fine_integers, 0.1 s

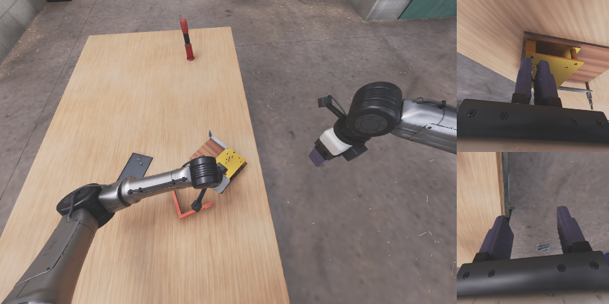R 451 -250 282, 0 0 -100, 46 -89 0, 60. L 433 41 91, 22 -17 -96, 62 78 0, 8. Base. Head 2 62. Camera 224 2 703, 47 2 -88, 3 -100 0
45057,-25036,28179,-30497,-7406,10,5983,43257,4111,9141,9467,27131,-1359,833,0,0,0,347,10833

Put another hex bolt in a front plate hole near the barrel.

45050,-25063,28182,-30487,-7391,24,5983,43667,3826,7541,9478,27127,-1359,0,-3,3,-1,323,10820
